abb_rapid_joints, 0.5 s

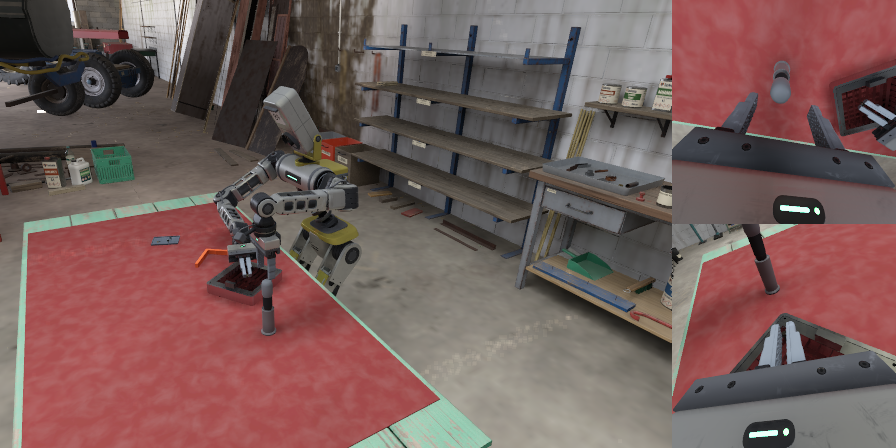R joints 62 6 -86 86 -136 25 21, 449 225 88, 30 86 -41, 94 -33 0, 8. L joints 119 57 -116 67 -76 95 0, 494 451 225, 0 0 -100, -10 -100 0, 70. Torso joints 333. Base. Camera 1048 1488 894, -57 -72 -40, -79 61 3
T_ROB_R: MoveAbsJ [62.1,6.1,-85.9,86.2,-136.4,24.6,20.6], vmax, fine, tool0;
T_ROB_R: g_MoveTo 8.2;
T_ROB_L: MoveAbsJ [118.9,57.5,-115.8,66.5,-75.7,95.2,0.5], vmax, fine, tool0;
T_ROB_L: g_MoveTo 70.2;
Set_torso [332.6];
Set_base [0.0,0.0,0.0];

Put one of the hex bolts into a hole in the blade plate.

T_ROB_R: MoveAbsJ [63.8,-3.2,-88.2,73.3,-134.0,20.5,19.6], vmax, fine, tool0;
T_ROB_R: g_MoveTo 0.0;
